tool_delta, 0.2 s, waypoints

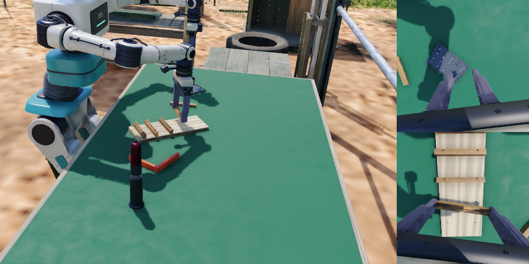R -33 767 1600, -5 100 -2, -31 0 95, 119. L 5 671 2070, 0 100 0, 13 0 99, 44. Base. Camera 1598, 3 47 88, 100 -6 0

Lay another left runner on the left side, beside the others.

R499496512500496490490 L500500500 B500500500
